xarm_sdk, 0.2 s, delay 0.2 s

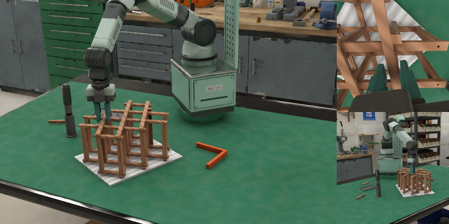R 481 262 177, 0 0 -100, 93 -36 0, 24. Camera 739 1894 896, -27 -88 -40, -95 31 -3
arm.set_servo_cartesian([481.0, 262.5, 177.4, -180.0, -0.2, 68.8])
arm.set_gripper_position(217)

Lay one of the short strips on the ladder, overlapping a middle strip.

arm.set_servo_cartesian([491.4, 237.9, 226.8, -180.0, -0.2, 60.7])
arm.set_gripper_position(254)
